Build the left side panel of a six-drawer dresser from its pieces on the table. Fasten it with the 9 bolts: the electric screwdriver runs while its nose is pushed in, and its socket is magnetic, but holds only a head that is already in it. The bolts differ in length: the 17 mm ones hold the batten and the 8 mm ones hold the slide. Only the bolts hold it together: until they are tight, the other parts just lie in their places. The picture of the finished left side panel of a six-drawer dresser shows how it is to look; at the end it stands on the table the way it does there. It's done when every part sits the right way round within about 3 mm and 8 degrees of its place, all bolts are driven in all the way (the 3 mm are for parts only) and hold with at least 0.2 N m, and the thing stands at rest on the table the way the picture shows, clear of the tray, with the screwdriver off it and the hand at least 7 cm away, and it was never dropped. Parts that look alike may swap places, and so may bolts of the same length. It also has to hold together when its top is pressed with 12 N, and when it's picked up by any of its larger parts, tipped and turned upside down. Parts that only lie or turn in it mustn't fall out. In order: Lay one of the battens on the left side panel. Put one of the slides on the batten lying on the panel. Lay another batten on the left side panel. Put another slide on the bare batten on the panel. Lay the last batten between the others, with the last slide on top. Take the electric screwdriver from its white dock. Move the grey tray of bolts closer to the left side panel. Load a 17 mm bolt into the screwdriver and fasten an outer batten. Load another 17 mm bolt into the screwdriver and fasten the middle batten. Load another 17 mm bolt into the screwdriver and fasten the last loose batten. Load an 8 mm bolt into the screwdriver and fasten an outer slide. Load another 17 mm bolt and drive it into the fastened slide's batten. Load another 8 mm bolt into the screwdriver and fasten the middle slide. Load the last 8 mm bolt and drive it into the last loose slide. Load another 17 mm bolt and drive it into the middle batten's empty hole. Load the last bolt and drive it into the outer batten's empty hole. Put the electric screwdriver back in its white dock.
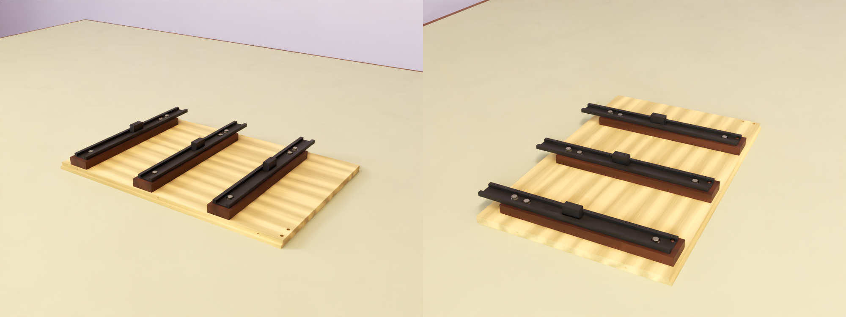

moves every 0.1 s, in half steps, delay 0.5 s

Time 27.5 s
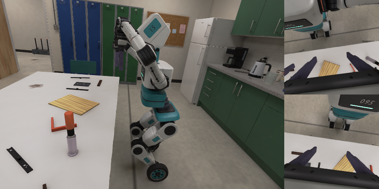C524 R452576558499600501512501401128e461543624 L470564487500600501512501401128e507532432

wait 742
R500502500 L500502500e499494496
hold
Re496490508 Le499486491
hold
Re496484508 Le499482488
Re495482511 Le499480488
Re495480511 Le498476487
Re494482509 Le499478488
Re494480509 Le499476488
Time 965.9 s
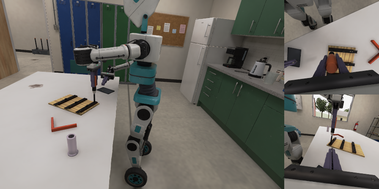C524 R421625563493527404400500507001e493581645 L418609508499600499486499401035e429541434

hold
hold
hold
hold
hold
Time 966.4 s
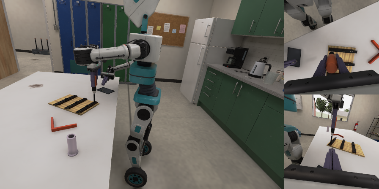C524 R421625563493527404400500507001e493581645 L418609508499600499486499401035e429541434

L500510500
L500508500500498500500
L500504500500496500500
L500498500502494499500
L500486500503494501500
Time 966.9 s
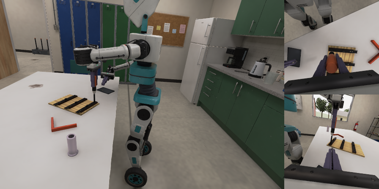C524 R421625563493527404400500507001e493581645 L418609508499600499486499401035e429541434

L502472499501494502500
L502452506
L506440516
L504444538
L502456561e472474559
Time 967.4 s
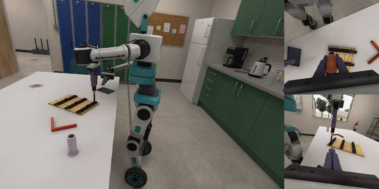C524 R421625563493526404400500507001e493581645 L418609508500600499489499401035e429541435

L503464577
L504466586500498500500
L503466587
L503464587
L503462587
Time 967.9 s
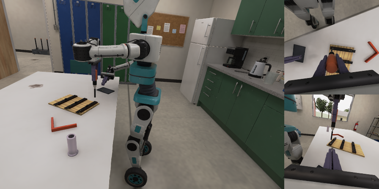C524 R421625563493527404400500507001e493581645 L419596514499600500491500400035e425535442

L501462588503498501500
L499472585e503476580
Re499498503 L497480579
L498490566
L500498550
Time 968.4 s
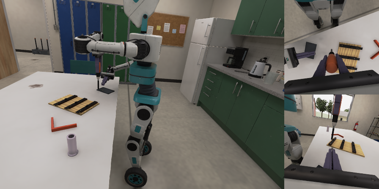C524 R421626563493527404400500507001e493581645 L419587537500600499492499400035e419529466

L499506534
L496502522
R500500500 L498500511
hold
hold
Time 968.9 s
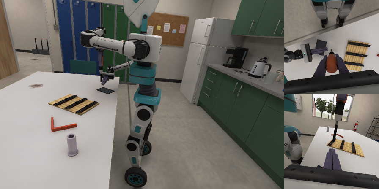C524 R421625563493526404400500507001e493581645 L419581558500600499493499400035e420525485

L500500500
hold
hold
hold
hold
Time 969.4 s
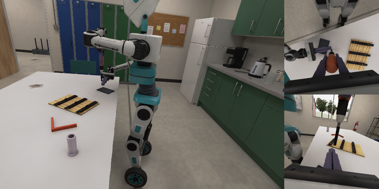C524 R421626563493527404400500507001e493581646 L418582562499600500493500400035e421525488

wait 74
L504500499
L510506501
L512510499
L509512499
L503510498
L500508500
L500504500
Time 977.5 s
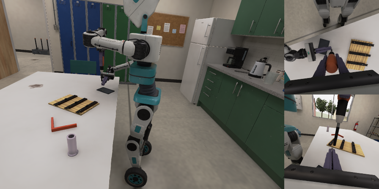C524 R421626563493527404400500507001e493581646 L419582562499600500493500400035e421525488

R500498500
hold
hold
hold
hold
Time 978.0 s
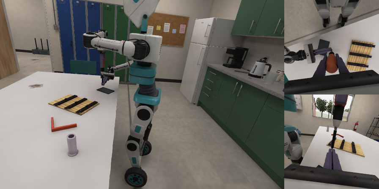C524 R421626563493527404400500507001e493581646 L420586562499600500493500400035e421527488

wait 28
L501500502
hold
L501498502500504500500
L500500500500520500500
L502500499500538500500
L502500499500548500500
L500500500500548500500
L499500498500548500500
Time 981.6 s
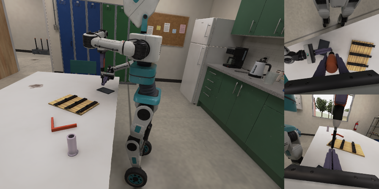C524 R421626563493527404400500507001e493581646 L420585562499600500493500400035e421527488

L497500499500540500500
L498498501500502500500
L501498502500466500500
L501498502500468500500
L500500500
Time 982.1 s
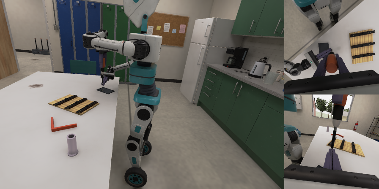C524 R421625563493527404400500507001e493581646 L420585562499600500456500410035e421527488

hold
hold
hold
hold
hold
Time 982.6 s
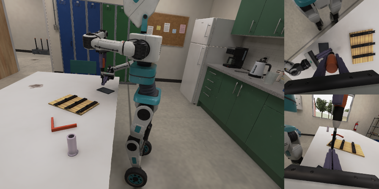C524 R421625563493526404400500507001e493581646 L420586562499600500461500408035e421528488

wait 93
R500500500500500500514
R500500500500500500512
hold
hold
hold
hold
R501500502
R501500504 L500498493
R499498510 L497498481
R501498519 L487502463
R501498526506496501500 L478506445
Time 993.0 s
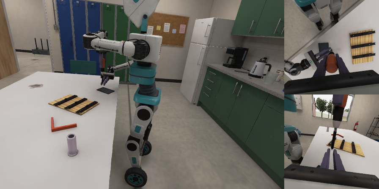C524 R421625563493527404400500507013e493581646 L420586562499600500461500408035e421528488

R501500531514490500500 L467508428e491502429
R499502532522484500500 L456506419
R500508533530478502500 L453508418
R499516534538472503500 L452512421
R494518535544472505500 L455512422
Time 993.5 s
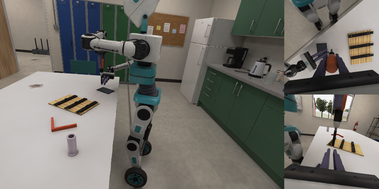C524 R421625566494527404400500507013e494581646 L418587556499600501461500408035e420529483

R492516534547472505500 L457512421
R493516536546474508500 L456510419e515502432
R493518536545478511500 L454510416
R491520537548480514500 L455510417
R489520538549480516500 L456514419
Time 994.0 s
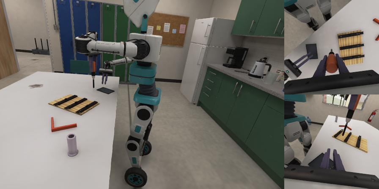C524 R420627575510552415401498487013e485573648 L407590535499600501461501408035e419531463

R486522540547480517500 L459514419
R484524542547482519500 L459514419
R484524542546484522500 L455514417e523498456
R484524537542486523503 L456512419
R486526529534488518500 L461514427
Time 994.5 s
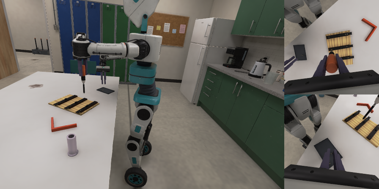C524 R417633586518587453407500463013e473563647 L393594510499600501461501408035e425534442

R488526522526492514500 L470518443
R494524513516496509500 L480524466
R499520506507498503495 L489526483
R501514502 L496520493
R498508501 L499512498
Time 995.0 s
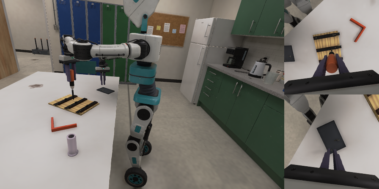C524 R413640596504600493413500450013e470560646 L382598488499600501461501408035e431535430

R498504501501500502505
R500502500
R502500499500500500500
hold
hold
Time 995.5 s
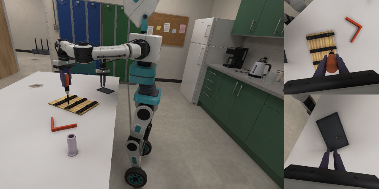C524 R412644598500600500414500448016e469561645 L379604483499600501461500408035e432537429

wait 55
R504502492
R515508476
R519512471
R509512482
R502512496
R501510502
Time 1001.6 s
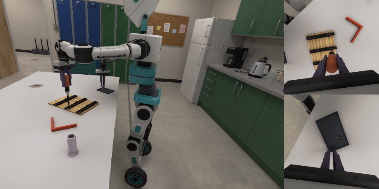C524 R412645598500600500414500448011e469561644 L379605483499600501461500408035e432537429

R501508502
hold
R500504500500500500488
hold
hold
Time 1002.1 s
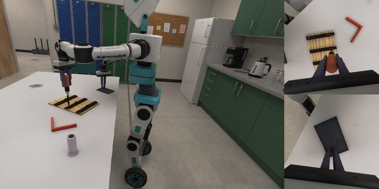C524 R415647593500600501415500448011e469563643 L379605483499600501461500408035e432537429

hold
R499500498
R499492498
R504488492
R518488483
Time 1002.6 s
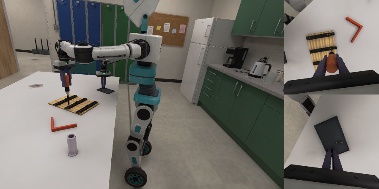C524 R415648594500600501414500448006e469563643 L379605483499600501461500408035e432537429

R528494474
R532500469
R533502466
R529502468
R523506477
R514510488
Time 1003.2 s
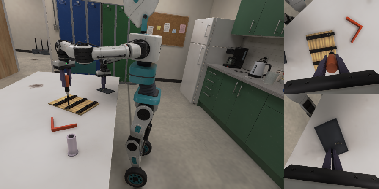C524 R416646592500600500415500448006e469563643 L379605483499600501461500408035e432537429

R505510497500500500514
R500506500500500500506
hold
R500500500
hold
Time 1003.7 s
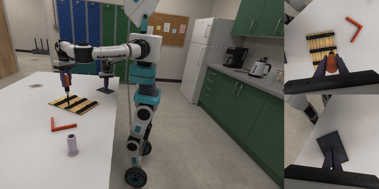C524 R424647584500600501414500448006e469565642 L379605483499600501461500408035e432537429

hold
R501496502
R499490503
R496484508500510500500
R490478521499526498503
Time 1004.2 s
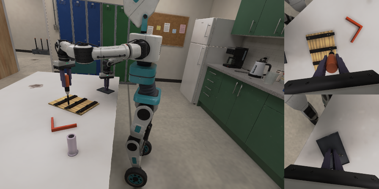C524 R425648583500600501414500448012e469566642 L379605483499600501461500408035e432537429

R489482527497532499500
R490496521500528500500
R495506511502520499500
R498504504501510502495
R500500500
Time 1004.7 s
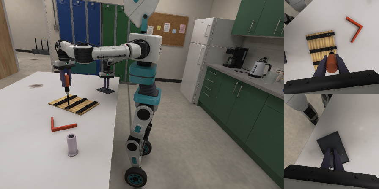C524 R425646584500600501413500451012e470565643 L379605483499600501461500408035e432537429

hold
hold
hold
hold
hold
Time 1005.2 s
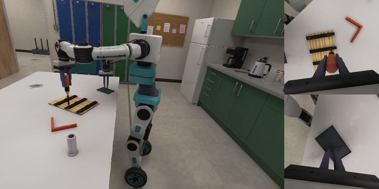C524 R422645588500600500404500471015e471564645 L379605483499600501461500408035e432537429

hold
hold
hold
hold
hold
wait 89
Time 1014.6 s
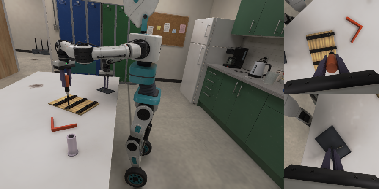C524 R422645588500600500404500470010e471564645 L379605483499600501461500408035e432537429

hold
hold
hold
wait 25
R500502500500494500500 L503500498
R500506500500484500500 L510502493
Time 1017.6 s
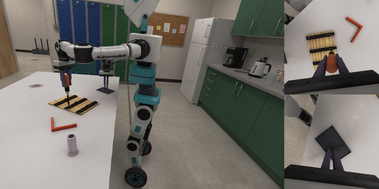C524 R422645588500600500404500470010e471564645 L379605483499600501461500408035e432537429

R500510500500484500500 L511504491
R500512500 L507504496
R501512497 L502504499
R501510497 L499504498
R502508499 L496504498
L499504498
R500504500
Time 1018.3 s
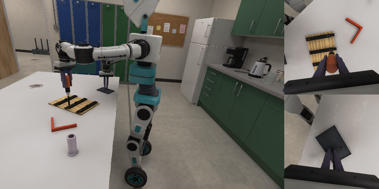C524 R422646588500600500407500462010e471564644 L381606482499600501461500408035e433538427

hold
L499504498
hold
hold
hold
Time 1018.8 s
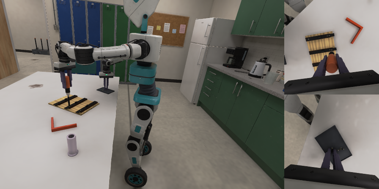C524 R423648588500600500407500462010e471565644 L380606482499600501461501408035e433538427

hold
hold
hold
hold
hold
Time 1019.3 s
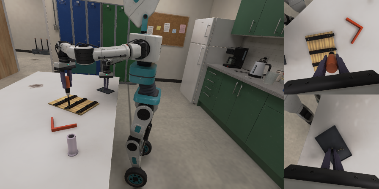C524 R423648588500600500407500462010e471565644 L380606482499600501461501408035e433538427

hold
hold
hold
hold
hold
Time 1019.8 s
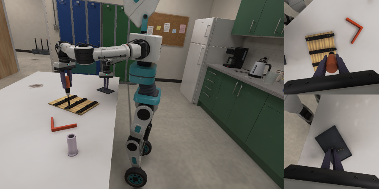C524 R423648588500600500407500462010e471565644 L380606482499600501461501408035e433538427

hold
hold
hold
hold
hold
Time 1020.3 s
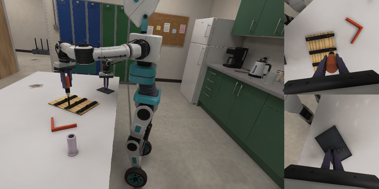C524 R423648588500600500407500462010e471565644 L380606482499600501461501408035e433538427

hold
hold
hold
hold
hold
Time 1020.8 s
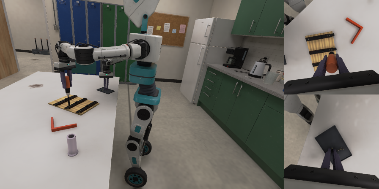C524 R423648588500600500407500462010e471565644 L380606482499600501461501408035e433538427

hold
hold
hold
hold
hold
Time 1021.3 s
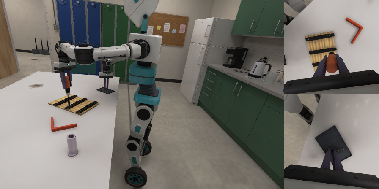C524 R423648588500600500407500462010e471565644 L380606482499600501461501408035e433538427

hold
hold
hold
hold
hold
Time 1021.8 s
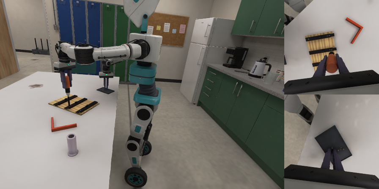C524 R423648588500600500407500462010e471565644 L380606482499600501461501408035e433538427

hold
hold
hold
hold
hold
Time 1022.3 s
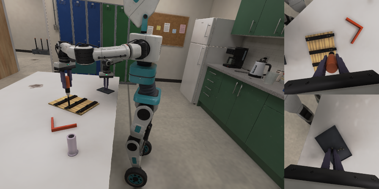C524 R423648588500600500407500462010e471565644 L380606482499600501461501408035e433538427

hold
hold
hold
hold
hold
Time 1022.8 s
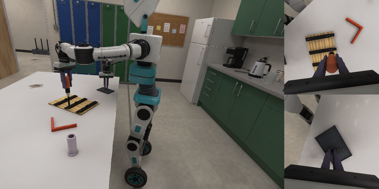C524 R423648588500600500407500462010e471565644 L380606482499600501461501408035e433538427

hold
hold
hold
hold
hold
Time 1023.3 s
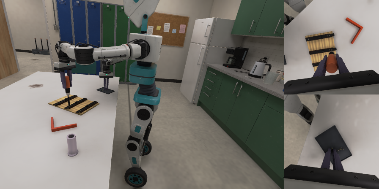C524 R423648588500600500407500462010e471565644 L380606482499600501461501408035e433538427

hold
hold
hold
hold
hold
